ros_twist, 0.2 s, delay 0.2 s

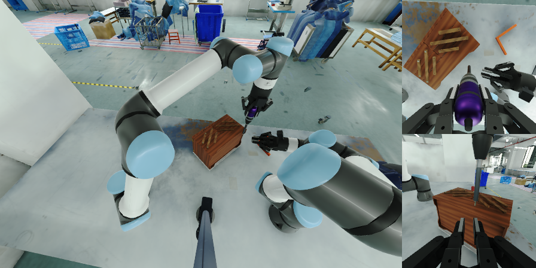R 381 -234 237, 18 97 -17, 98 -17 4, 15. L 410 -160 409, -1 1 -100, 4 -100 -1, 36. Camera -87 11 856, 60 9 -80, 15 -99 0

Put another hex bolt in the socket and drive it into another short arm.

right_twist: {linear: {x: -0.024, y: -0.150, z: -0.046}, angular: {x: -0.33, y: -0.51, z: 0.20}}
right_gripper: {position: 0.009}
left_twist: {linear: {x: 0.168, y: 0.057, z: -0.014}, angular: {x: -0.01, y: 0.01, z: -0.03}}
left_gripper: {position: 0.026}
